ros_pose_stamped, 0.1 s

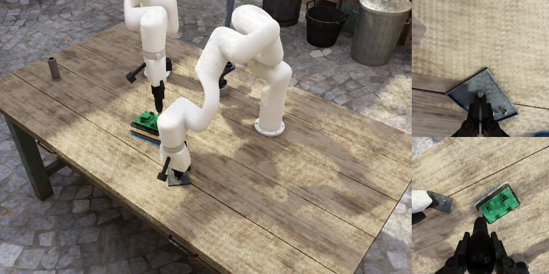R 416 49 1010, 0 0 -100, -43 -90 0, 34. L 519 231 790, -15 -4 -99, 21 -98 0, 3. Camera 1283 988 1878, -59 -48 -65, -63 77 0
right_pose: {position: {x: 0.4160, y: 0.0489, z: 1.0097}, orientation: {x: 0.976, y: -0.219, z: 0.000, w: 0.001}}
right_gripper: {position: 0.0338}
left_pose: {position: {x: 0.5189, y: 0.2315, z: 0.7897}, orientation: {x: 0.991, y: 0.105, z: -0.077, w: 0.010}}
left_gripper: {position: 0.0028}

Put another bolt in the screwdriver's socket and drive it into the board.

right_pose: {position: {x: 0.4156, y: 0.0484, z: 1.0028}, orientation: {x: 0.976, y: -0.219, z: 0.001, w: -0.003}}
right_gripper: {position: 0.0104}
left_pose: {position: {x: 0.5189, y: 0.2315, z: 0.7892}, orientation: {x: 0.991, y: 0.105, z: -0.077, w: 0.011}}
left_gripper: {position: 0.0004}
